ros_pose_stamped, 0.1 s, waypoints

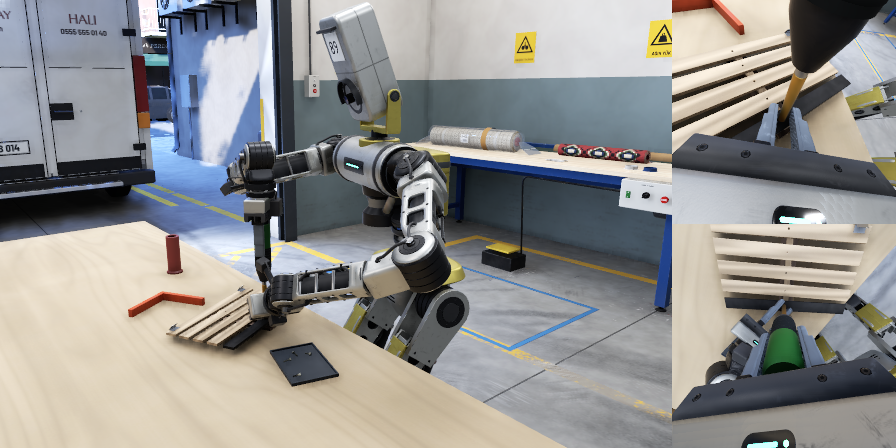R 371 88 951, 0 1 -100, -50 -87 -1, 37. L 371 92 795, 0 -83 -55, -100 0 0, 18. Base. Camera 666 1271 1306, -36 -90 -24, -93 37 -1
right_pose: {position: {x: 0.3710, y: 0.0884, z: 0.9508}, orientation: {x: -0.966, y: 0.257, z: 0.000, w: 0.004}}
right_gripper: {position: 0.0372}
left_pose: {position: {x: 0.3705, y: 0.0925, z: 0.7953}, orientation: {x: 0.622, y: -0.625, z: 0.335, w: 0.333}}
left_gripper: {position: 0.0180}
base: {forward: 0.0000, left: 0.0000, turn_left: 0.000}

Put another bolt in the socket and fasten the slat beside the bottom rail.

right_pose: {position: {x: 0.3713, y: 0.0873, z: 0.9626}, orientation: {x: -0.967, y: 0.254, z: 0.000, w: -0.002}}
right_gripper: {position: 0.0000}
left_pose: {position: {x: 0.3702, y: 0.0939, z: 0.7925}, orientation: {x: 0.625, y: -0.622, z: 0.335, w: 0.333}}
base: {forward: 0.0000, left: 0.0000, turn_left: -0.001}
